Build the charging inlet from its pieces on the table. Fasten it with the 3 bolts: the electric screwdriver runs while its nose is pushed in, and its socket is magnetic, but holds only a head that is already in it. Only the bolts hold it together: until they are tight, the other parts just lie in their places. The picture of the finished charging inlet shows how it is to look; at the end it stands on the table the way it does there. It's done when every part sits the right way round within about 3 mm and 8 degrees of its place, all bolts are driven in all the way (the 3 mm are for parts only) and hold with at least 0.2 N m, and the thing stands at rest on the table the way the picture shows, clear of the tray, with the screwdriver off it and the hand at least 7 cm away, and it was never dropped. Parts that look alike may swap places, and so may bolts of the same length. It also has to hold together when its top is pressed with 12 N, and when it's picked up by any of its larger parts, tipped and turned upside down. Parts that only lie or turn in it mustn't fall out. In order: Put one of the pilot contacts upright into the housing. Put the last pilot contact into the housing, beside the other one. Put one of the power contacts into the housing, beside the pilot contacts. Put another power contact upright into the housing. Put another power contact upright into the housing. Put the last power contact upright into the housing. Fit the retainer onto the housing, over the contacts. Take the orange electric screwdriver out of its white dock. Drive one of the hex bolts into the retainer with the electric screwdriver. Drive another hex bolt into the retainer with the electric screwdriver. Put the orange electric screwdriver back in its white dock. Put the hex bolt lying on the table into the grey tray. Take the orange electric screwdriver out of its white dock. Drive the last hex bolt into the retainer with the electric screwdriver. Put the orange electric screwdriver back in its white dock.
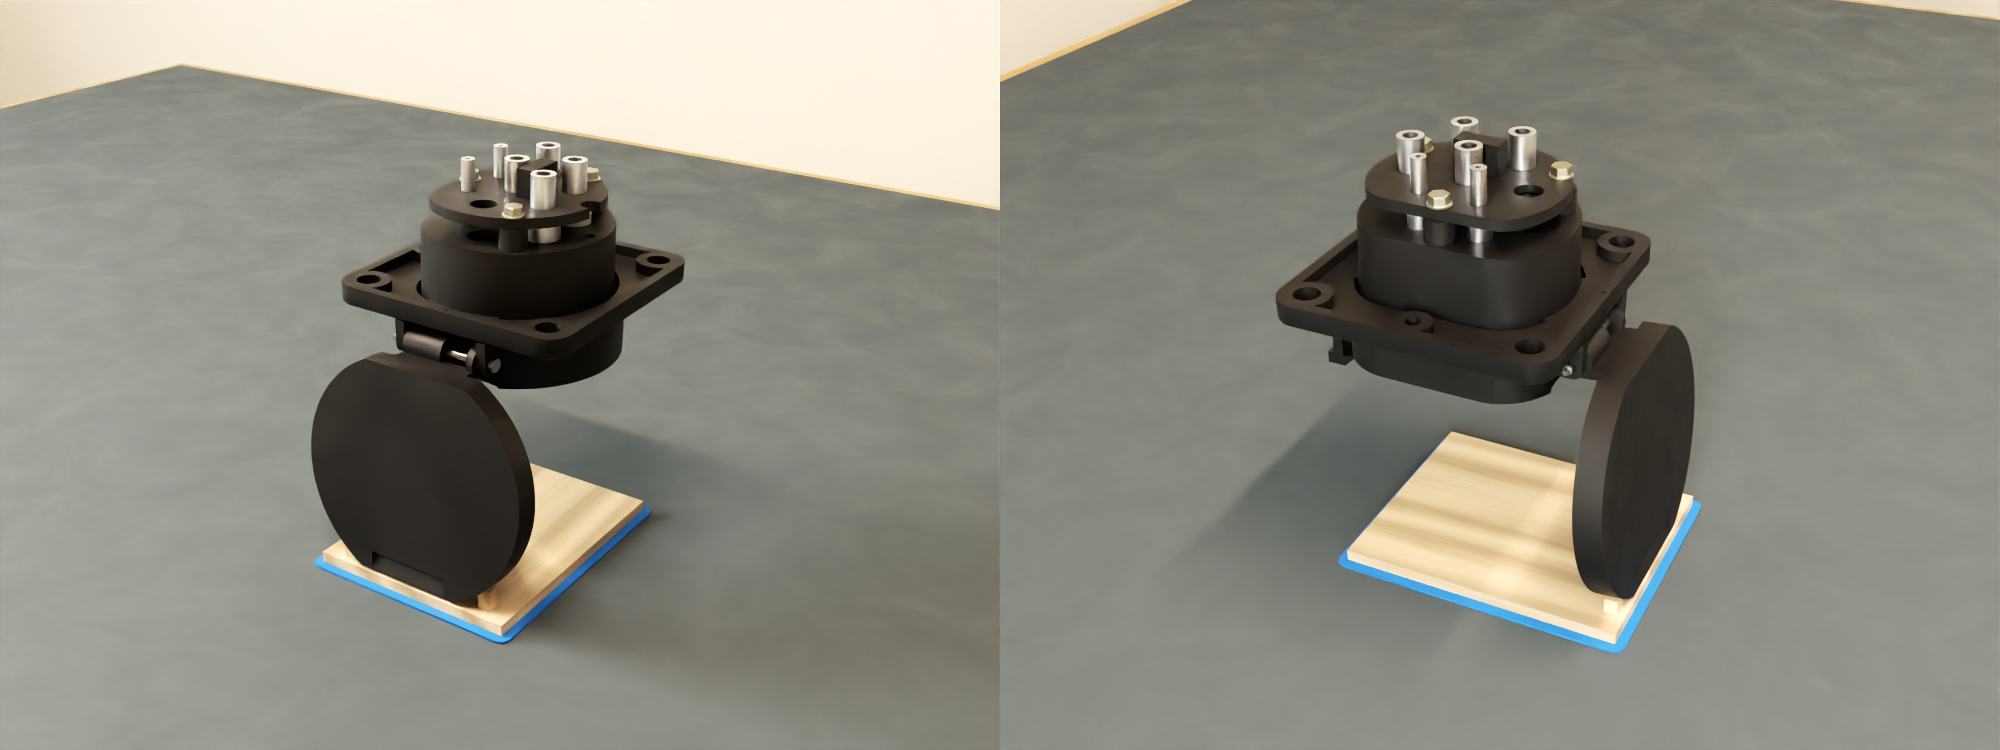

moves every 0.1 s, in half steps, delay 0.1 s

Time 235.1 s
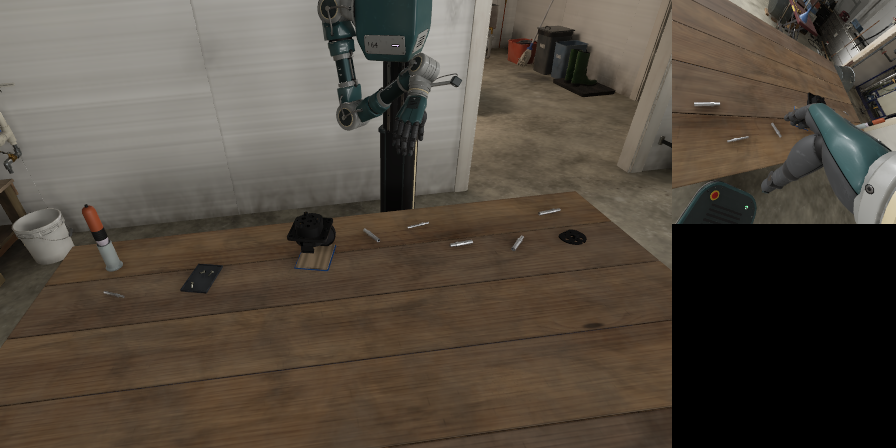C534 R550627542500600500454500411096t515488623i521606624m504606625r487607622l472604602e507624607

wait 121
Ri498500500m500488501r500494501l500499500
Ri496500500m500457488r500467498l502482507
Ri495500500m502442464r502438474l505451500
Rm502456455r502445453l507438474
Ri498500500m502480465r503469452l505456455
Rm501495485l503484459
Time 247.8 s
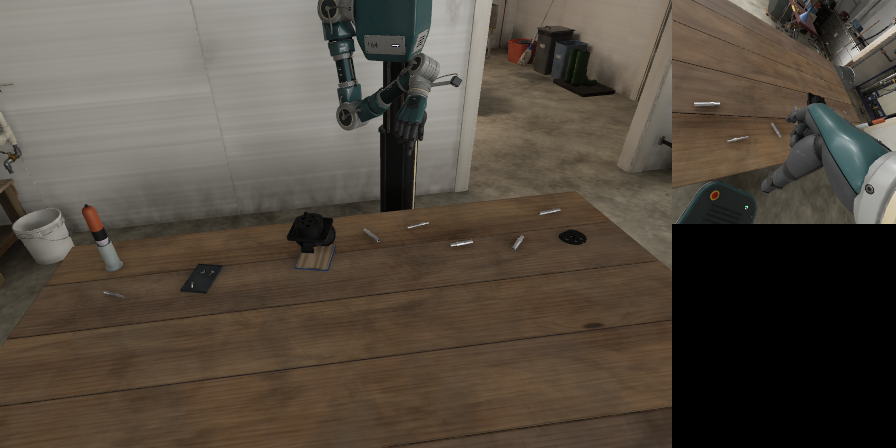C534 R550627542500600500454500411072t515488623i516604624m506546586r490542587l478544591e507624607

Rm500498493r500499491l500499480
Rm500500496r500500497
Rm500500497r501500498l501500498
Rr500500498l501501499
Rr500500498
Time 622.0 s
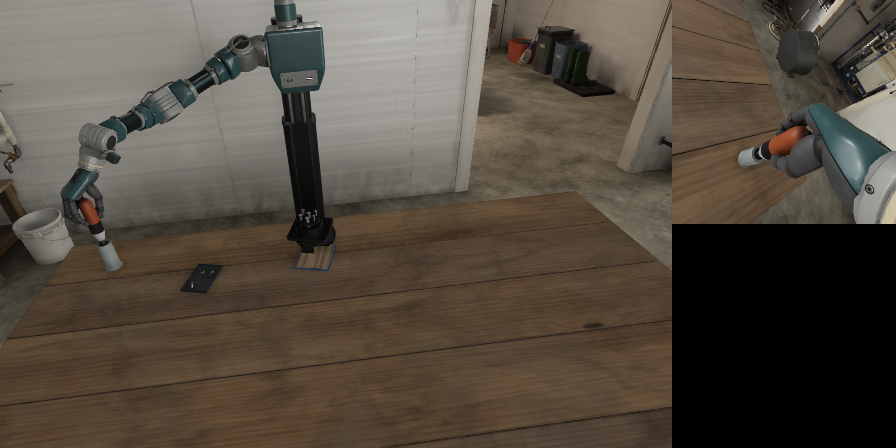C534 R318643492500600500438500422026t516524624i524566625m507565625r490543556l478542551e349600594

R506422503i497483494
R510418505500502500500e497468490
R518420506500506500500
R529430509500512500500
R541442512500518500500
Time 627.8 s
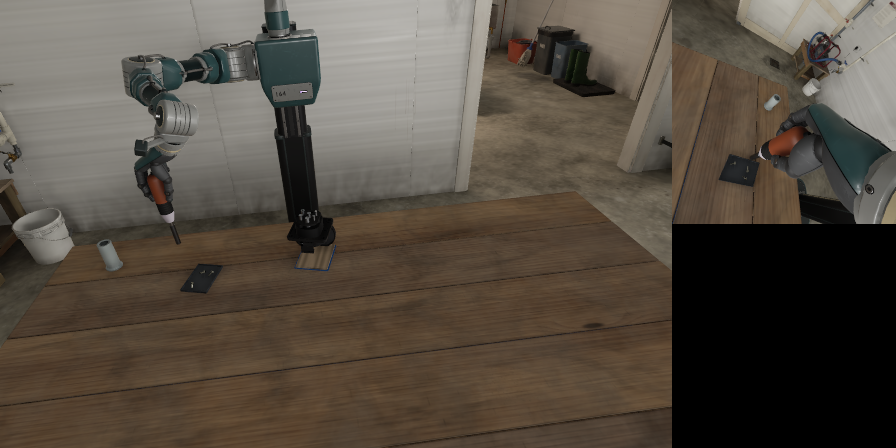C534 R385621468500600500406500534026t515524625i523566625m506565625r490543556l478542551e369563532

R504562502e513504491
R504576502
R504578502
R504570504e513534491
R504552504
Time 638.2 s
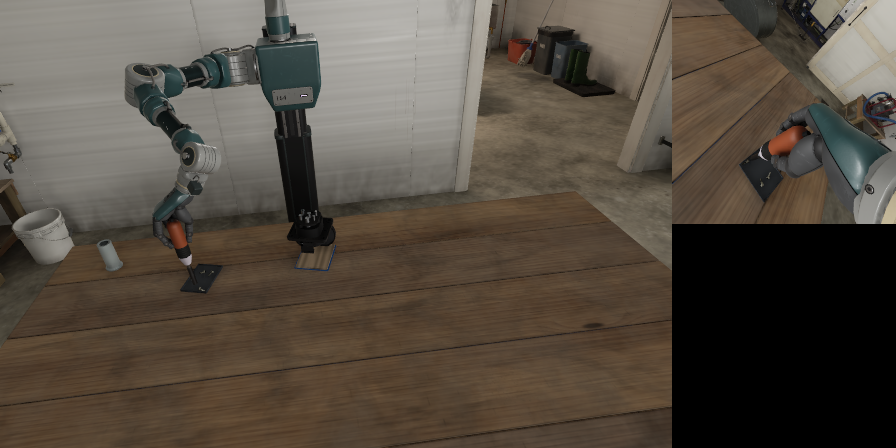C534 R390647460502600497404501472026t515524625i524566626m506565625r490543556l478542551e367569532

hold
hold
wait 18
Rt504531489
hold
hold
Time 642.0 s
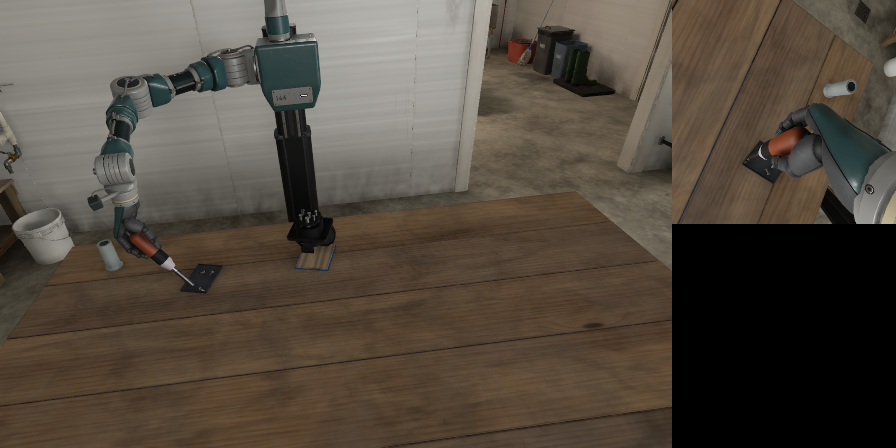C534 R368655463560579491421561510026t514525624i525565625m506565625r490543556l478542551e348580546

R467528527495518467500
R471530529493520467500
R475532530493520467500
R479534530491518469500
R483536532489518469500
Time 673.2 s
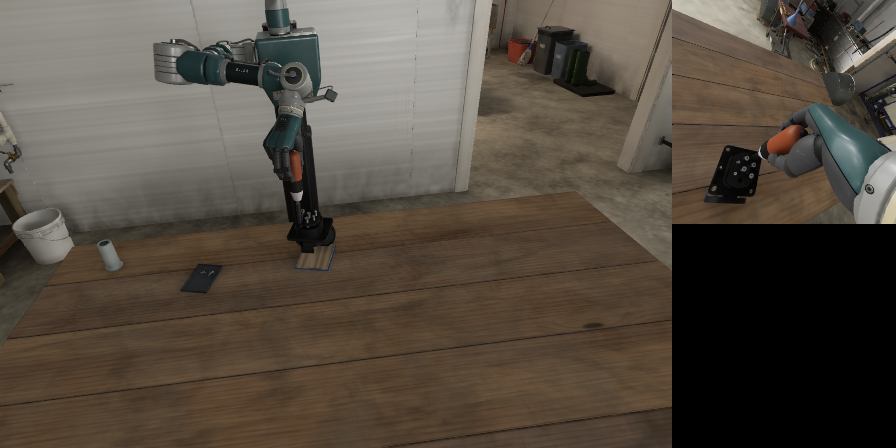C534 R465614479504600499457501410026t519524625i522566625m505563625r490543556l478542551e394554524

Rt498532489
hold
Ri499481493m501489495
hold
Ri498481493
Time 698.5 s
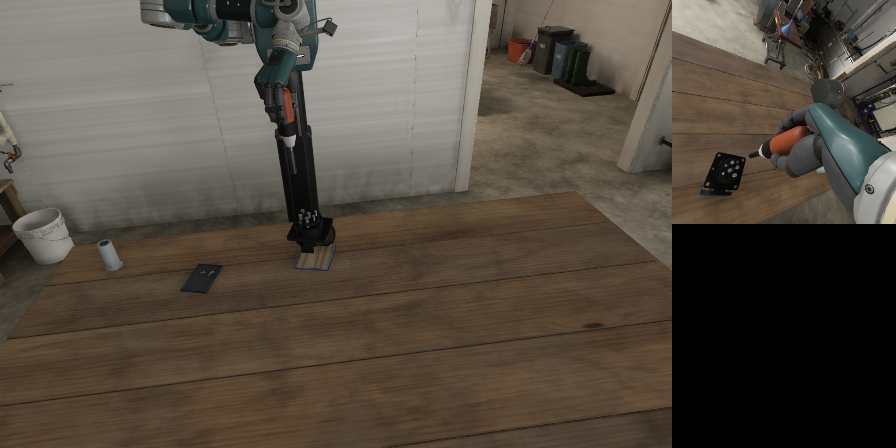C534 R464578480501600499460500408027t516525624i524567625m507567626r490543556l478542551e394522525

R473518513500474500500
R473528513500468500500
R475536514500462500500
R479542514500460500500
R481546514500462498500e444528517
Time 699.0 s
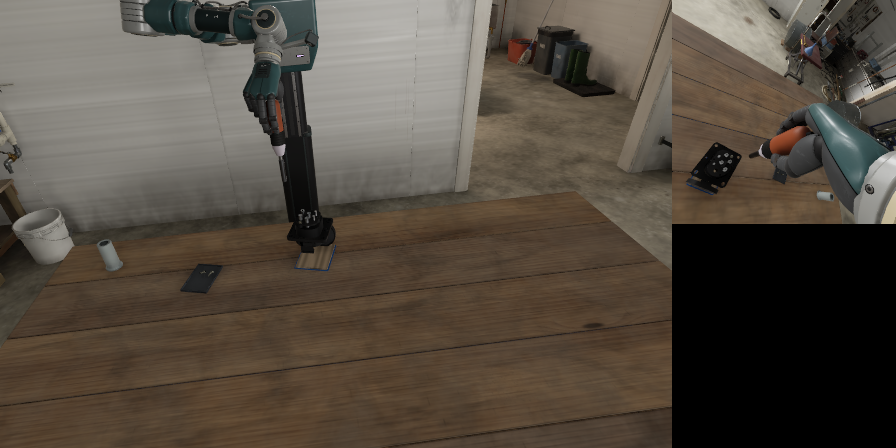C534 R457587482501600499490500401027t516525624i524567625m507567626r490543556l478542551e379527528

R479548512500462498500
R477546512500460500500
R477544512500460500500
R477544512500462498500
R475540512500462498500e453522528
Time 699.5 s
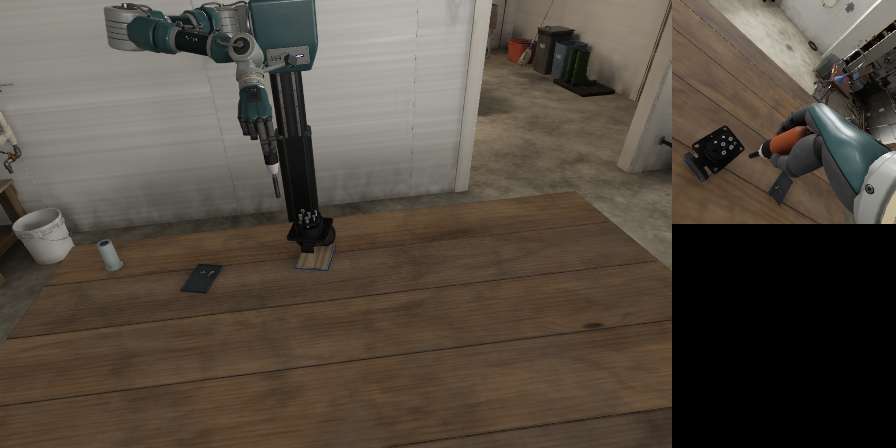C534 R451600485502600500525500403026t516525624i523567625m507567625r490543556l478542551e365535533

R473538511500462500500
R473536511498460500500
R473540513500460498500
R471540513500462498500e467514525
R471538511500462498500
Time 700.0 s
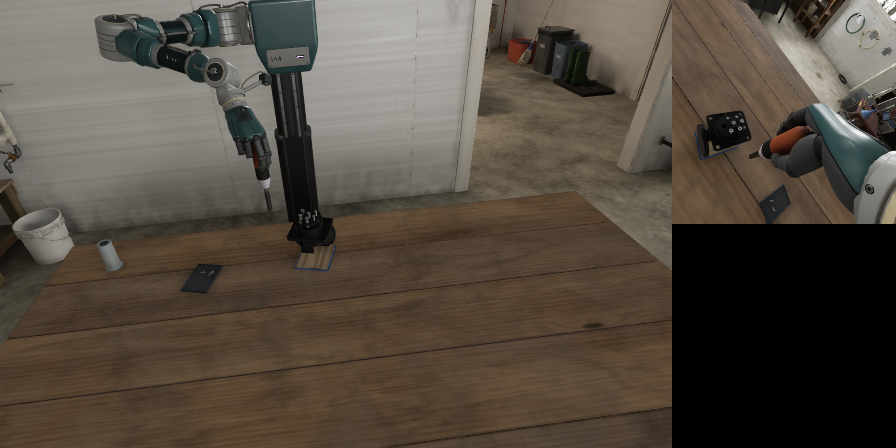C534 R443611487502600501558500419026t516525624i523567625m507567625r490543556l478542551e355540540

R471538511500462500500
R471540513500462500500
R471536511500460500500
R471536511500460500500
R473538511500460498500
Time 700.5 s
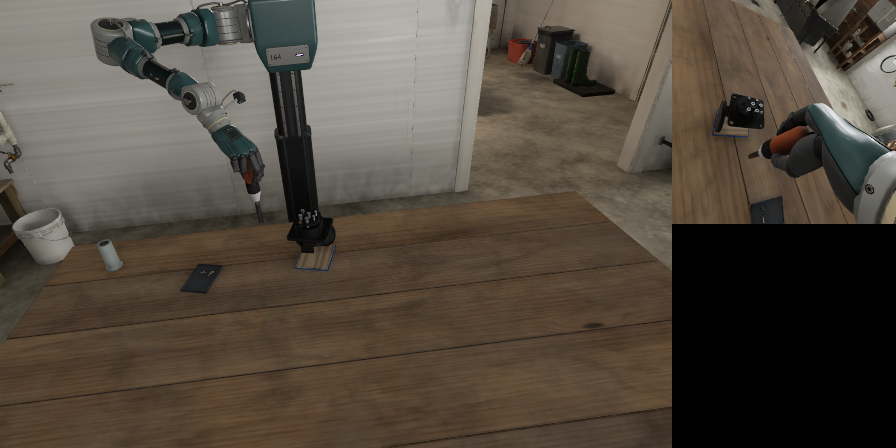C534 R434622490502600502583499444026t515525624i523567625m507567625r490543556l478542551e350543545

R475538512500460500500
R475538512500460500500
R475538514500460500500
R475540514500460500500
R475538512500460500500
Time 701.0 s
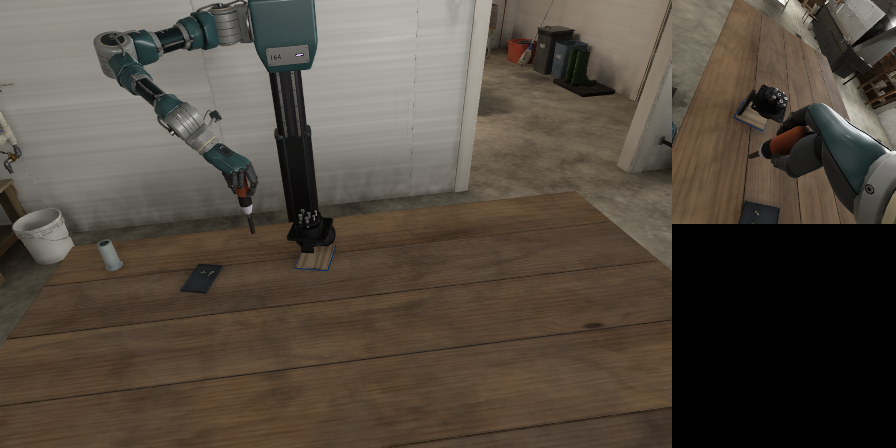C534 R427633492502600504597499477026t515525624i523567625m507567625r490543556l478542551e349553547

R475538512500460500500
R477536512500462500500
R479532510500466500500e513522491
R483526508500474500500
R489516505500482500500
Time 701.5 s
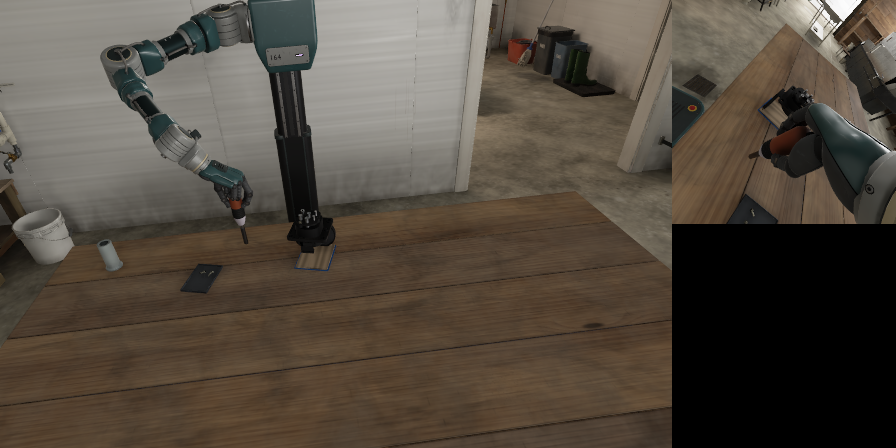C534 R420643494501600504600499508026t515525624i523567625m507567625r490543556l478542551e351560545

R493508505500488502500
R498500504
Rt502531489
R502496502500500500500
hold
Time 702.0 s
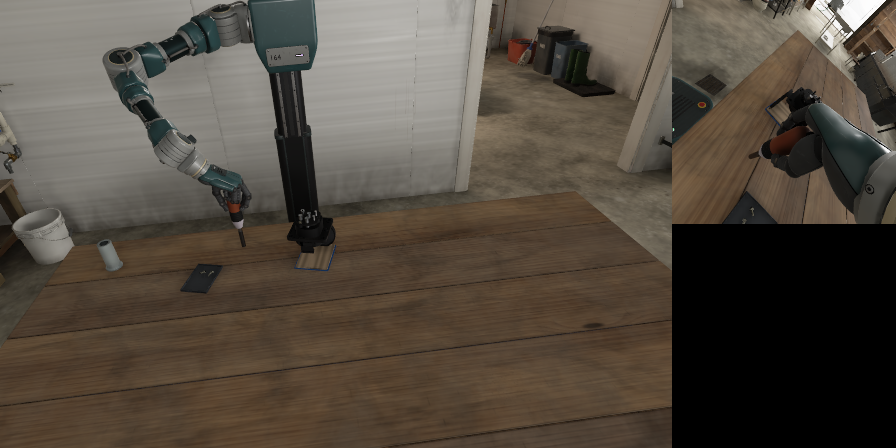C534 R419644495500600504599499514026t515525624i523567625m507567625r490543556l478542551e352561545

hold
hold
B503496500
B510488501
B518476501
B526466502
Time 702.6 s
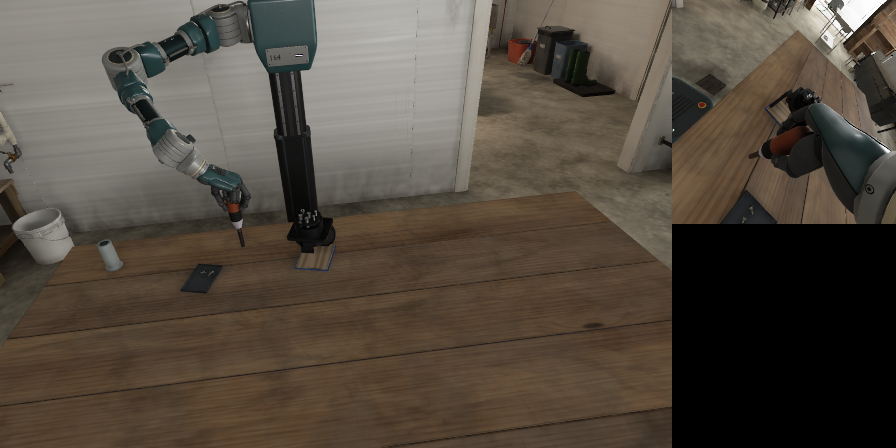C534 R417644492500600504599499514026t515526624i523567625m507567625r490543556l478542551e348562540

B529461502
B529462502
B524468501
B517478501
B507491500
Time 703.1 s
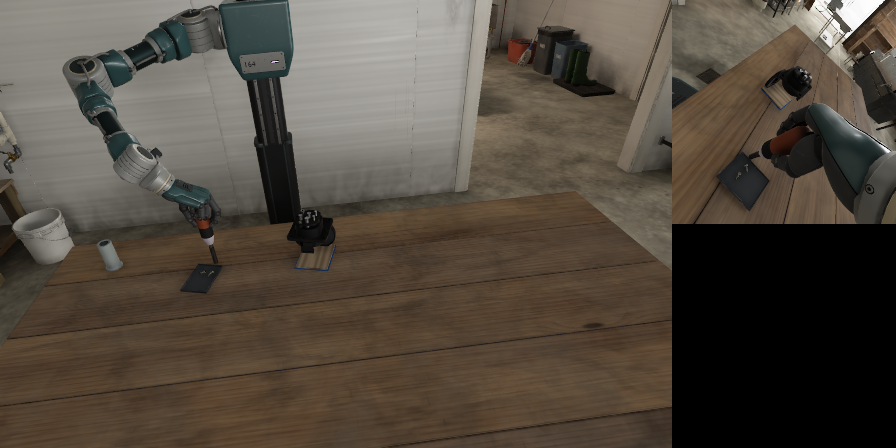C534 R400645475501600505599499514026t515525624i523567625m507567625r490543556l478542551e332561524

hold
hold
hold
hold
hold
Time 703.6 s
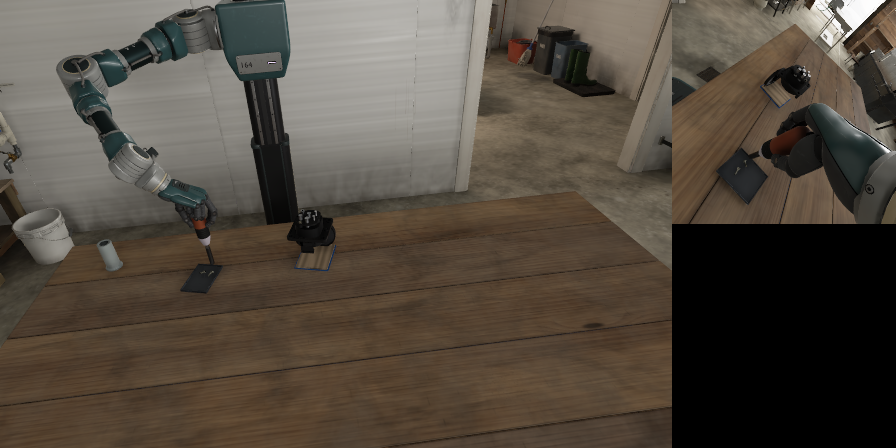C534 R400644475500600504599499514026t515525624i523567625m507567625r490543556l478542551e332561524

hold
hold
hold
hold
Rt503531489
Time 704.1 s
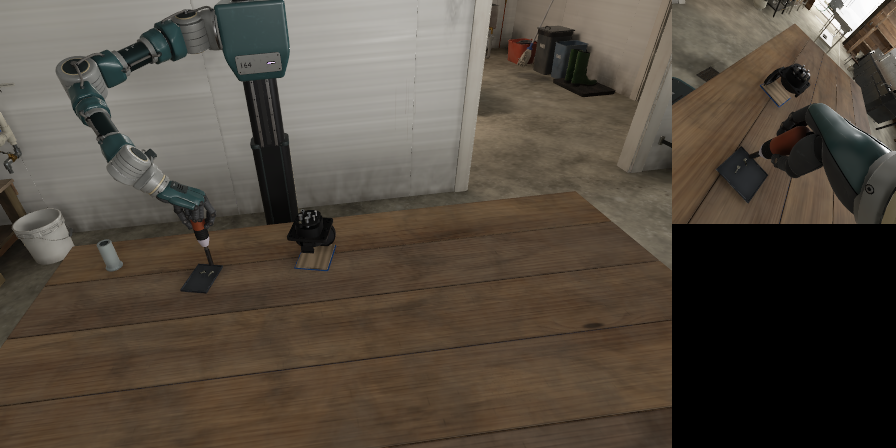C534 R400644475500600504599499514026t515525624i523567625m507567625r490543556l478542551e332561524

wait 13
Rm499485494
hold
hold
hold
hold
hold
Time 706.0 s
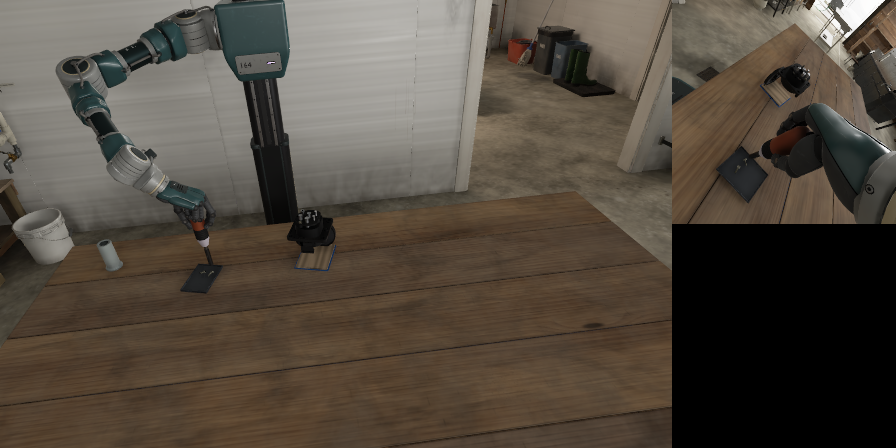C534 R400644475500600504599499514026t515526624i523567625m506566626r490543556l478542551e332561524

hold
R502500504
R499506508498500500500
R497512512494500499500
R494518516494500501500
R495518514494500501500
R499512510
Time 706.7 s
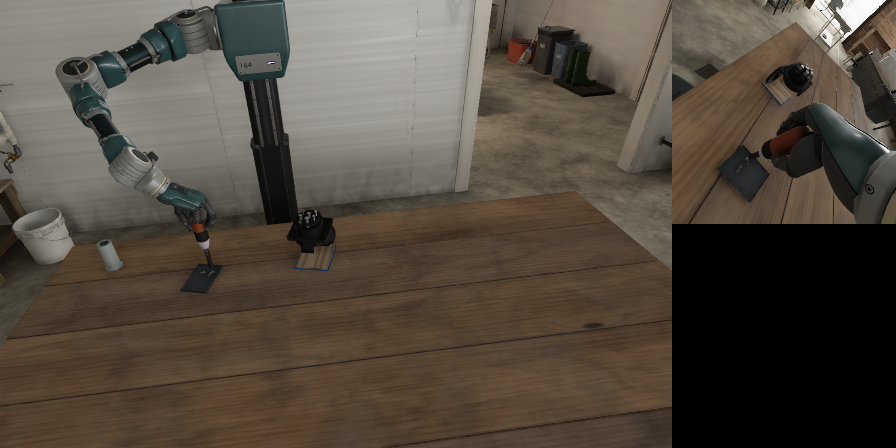C534 R399648477500600501599500514026t515526624i523567625m506566626r490543556l478542551e330563526

R501504506
hold
hold
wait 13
R504498500
R506500501
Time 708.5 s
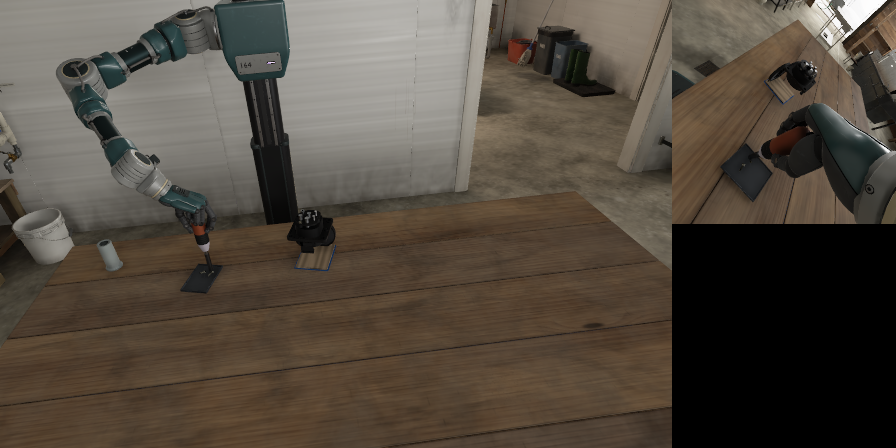C534 R398649477500600500599500514026t515526624i523566625m506566626r490543556l478542551e330563527

R506500501
R504500502
R502500502
R502502502
hold
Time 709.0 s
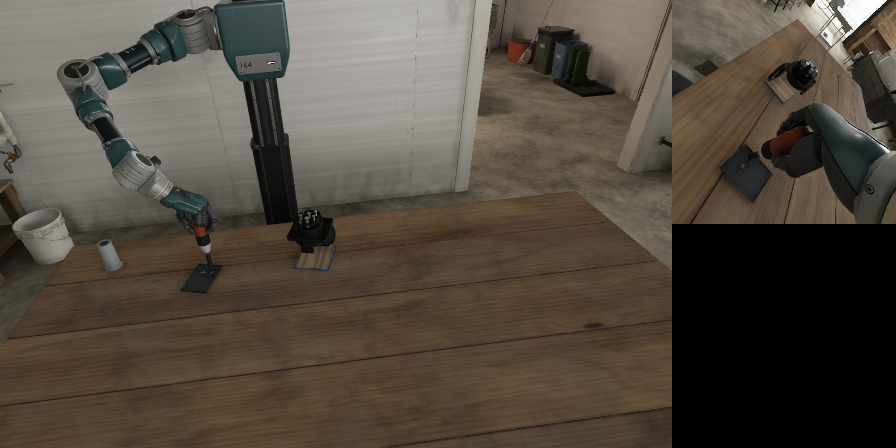C534 R399651477500600500599500514026t515526624i523566625m506566626r490543556l478542551e331564526

R502500502
R502500502
R502502502
R502496502
hold
hold
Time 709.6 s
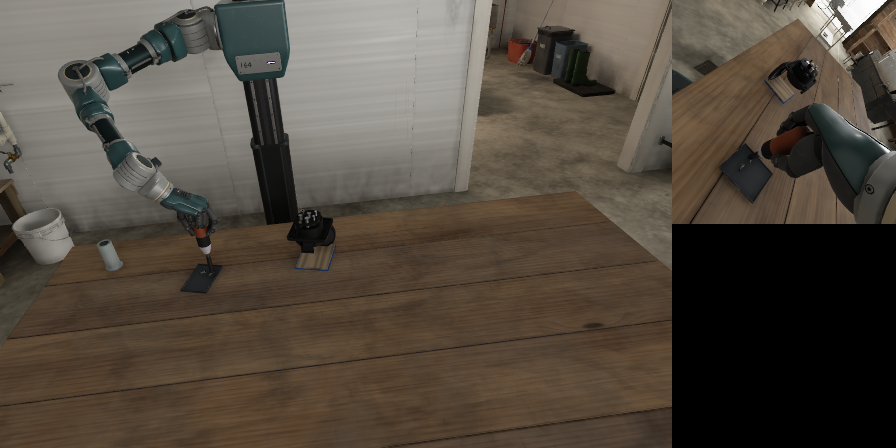C534 R399651477500600500599500514026t515526624i523566625m506566625r490543556l478542551e331564526

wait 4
R500496502
R498496500500498500500
R494498497500496500500
R492498495500494500500
R489498493500492500500
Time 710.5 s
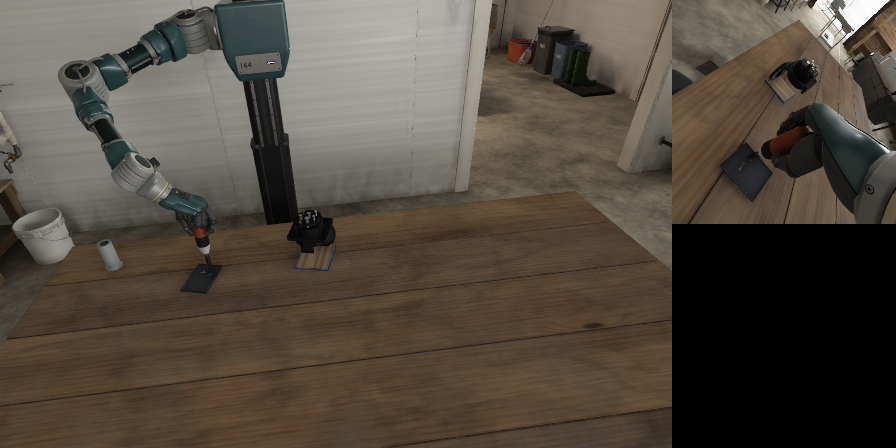C534 R398651476500600500599500516026t515526624i523566625m506566625r490543556l478542551e331565526

R487500491500490500500
R485500490500490500500
R487500491500490500500
R487500491498490502500
R485500490498490502500
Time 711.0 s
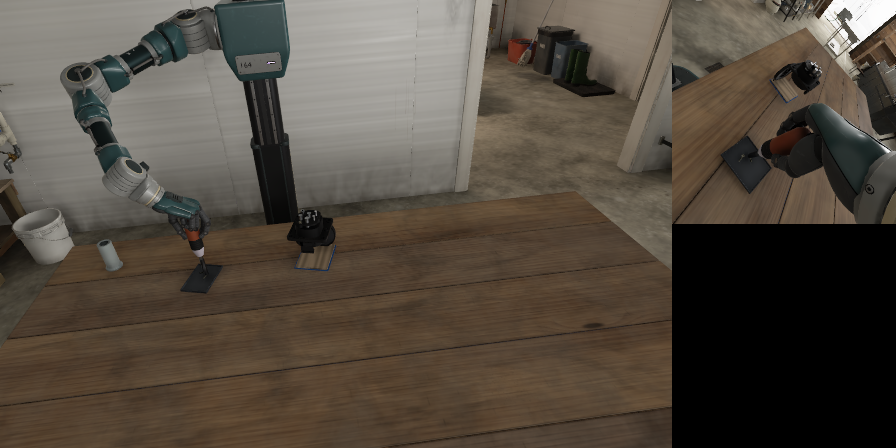C534 R394651473501600500597499525026t515526624i523566625m506566625r490543556l478542551e333566524

R485500490500490502500
R487502491500490500500
R487502489500490500500i498484495
R485502488500490502500
R485502488498490502500
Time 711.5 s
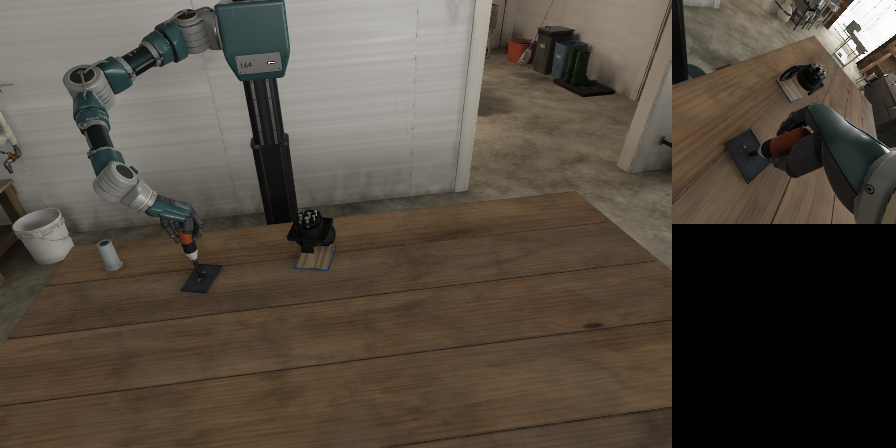C534 R390651470501600500594499534026t515525624i523566625m506566625r490543556l478542551e336567522

R487502489498490502500
R487502491500492502500
R487502491500492502500
R485500492
R482500496498500502500m500485494
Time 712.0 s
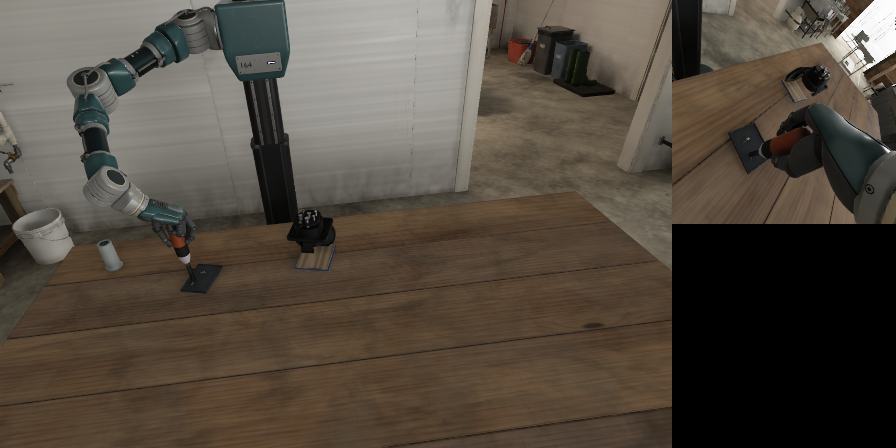C534 R386651466501600500591499541026t515525624i523566625m506566625r490543556l478542551e339568520

R482500498498508502500
R486500501500516502500
R492500503500524502500m499486494e483494512
R494500503500530502500
R498500504500532500500
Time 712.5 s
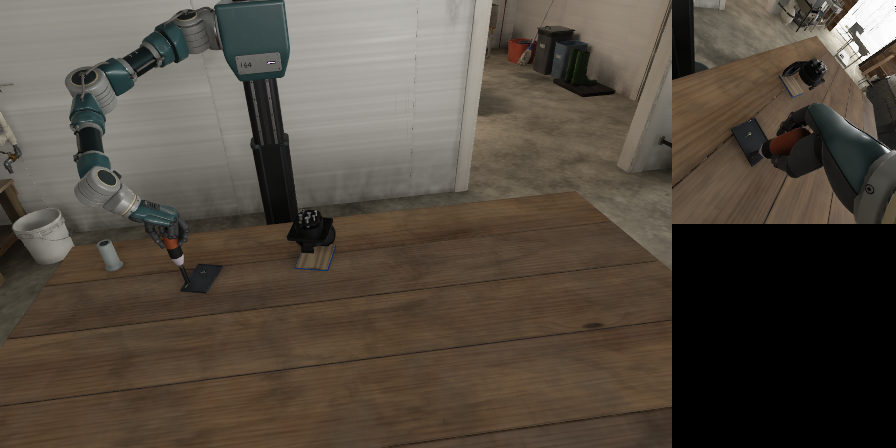C534 R382651466500600500596500529026t515525624i523566625m506566625r490543556l478542551e335567524

R500498502498530500500t504532488
R504494502498524502500
R504488500500514502500
R506482497500506500500
R511476493
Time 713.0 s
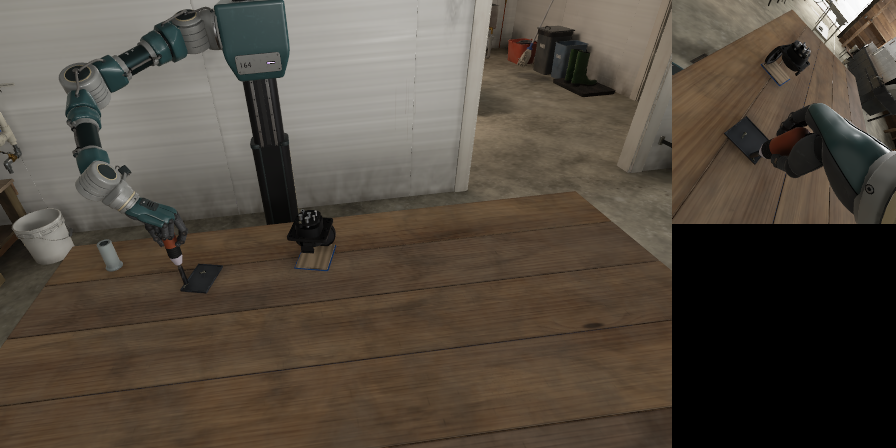C534 R382650465500600500600500509026t516525624i523566625m506566625r490543556l478542551e331566527

R511476495m500486494
R508480497e505490492
R506488499t503532489
hold
hold
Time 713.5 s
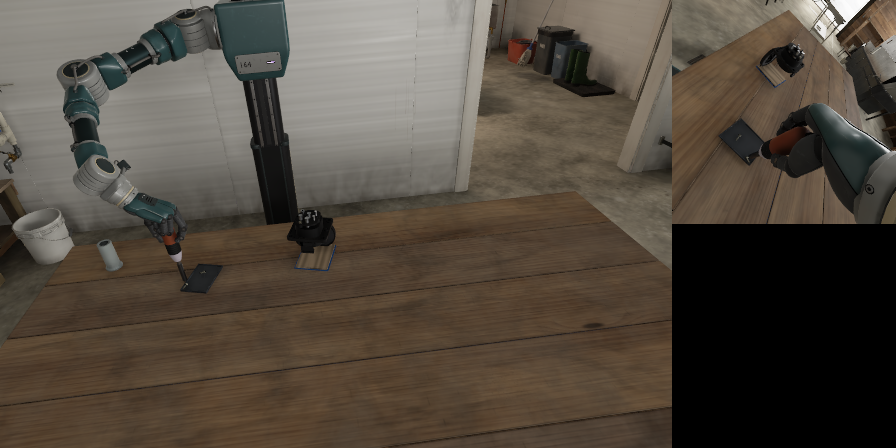C534 R384647464500600500600500509026t516525625i523566625m507566625r490543556l478542551e331564526

hold
hold
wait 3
Rt502532488
hold
hold
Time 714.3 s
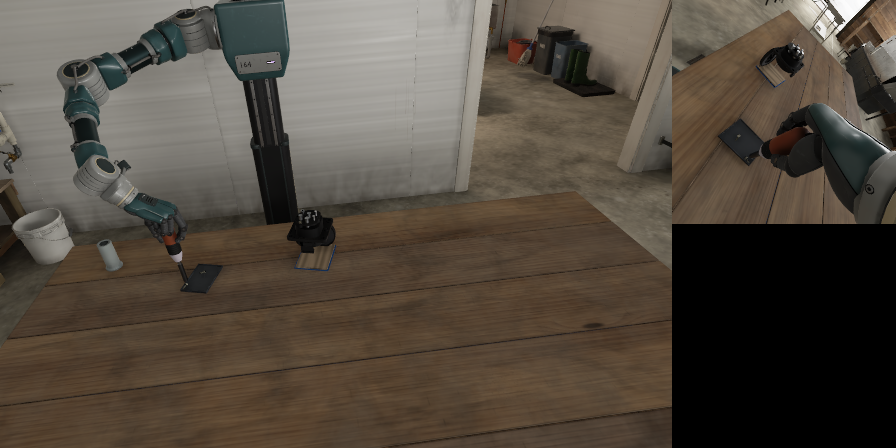C534 R384647464500600500600500509026t515525625i523566625m507566625r490543556l478542551e331564526

Rt503532488
hold
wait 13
R506496505500498504500
R510496505499496508500t504532488m499486495
R519498508497490514500
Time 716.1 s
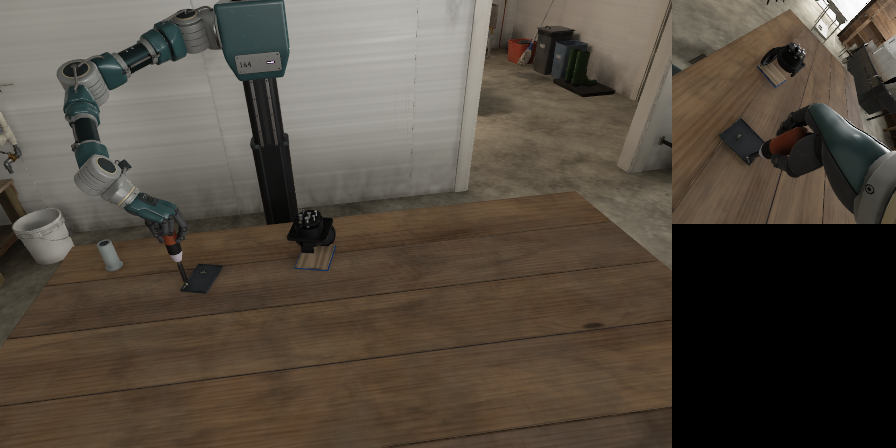C534 R384647464498600500599502510026t515525625i524566625m507566625r490543556l478542551e332563525

R531500513496484520500
R541500516495478526500m500485494
R542502518495476530500
R542504524493476529500e533478467
R537506528491476529500
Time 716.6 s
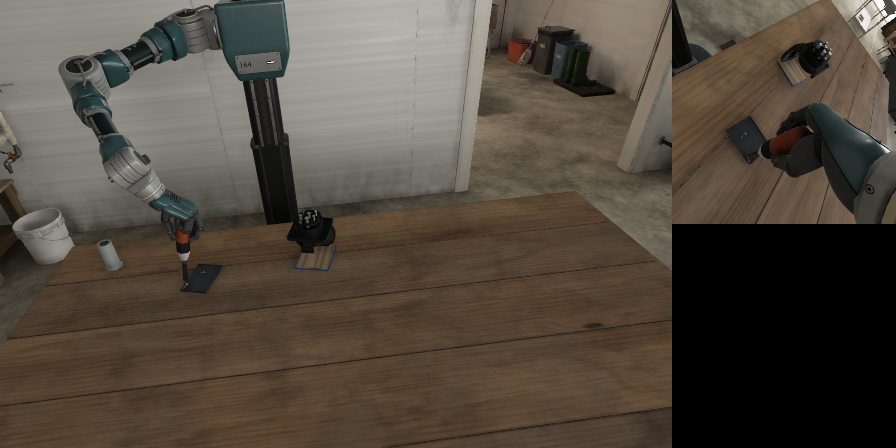C534 R393648468476597493593525528026t516526625i524567625m507567626r490543556l478542551e338559519

R535508532489476529500m499486494
R535512536487476529500
R532514537487476527500
R530518541487476527500
R526522543485476527500m499485494
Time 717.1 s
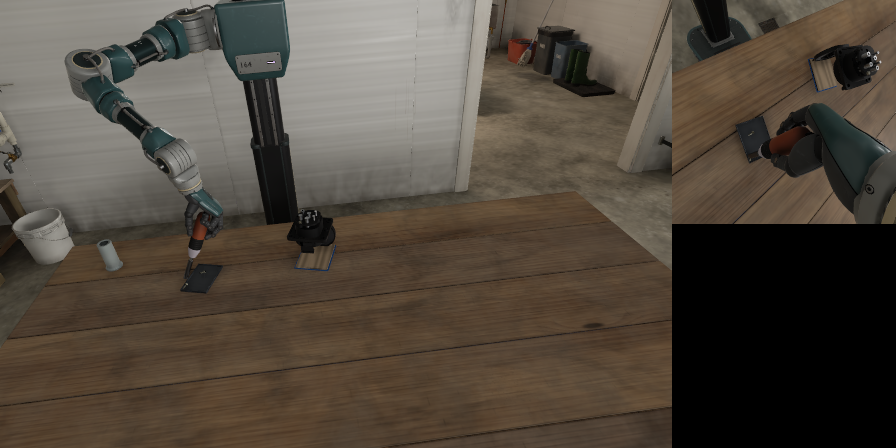C534 R400652475456586475575551542026t516526625i524567625m507567626r490543556l478542551e347556512

R522524542484474524500
R518524542482476524500e540500480
R514526544482476524500
R512528545482476524500e533522487
R507530547480476522500e522544496
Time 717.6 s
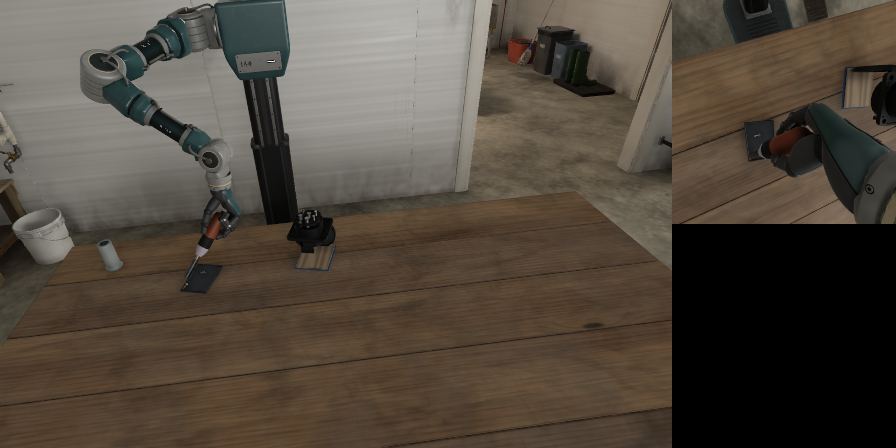C534 R404659485447568451551573546026t516526624i524567625m507567626r490543556l478542551e357558507

R501532546478476522500e516554504
R498532544478476522500e513560509
R494534544476474520500e511564513
R492536543474474518500e508566519
R490538541474476516500e506566523
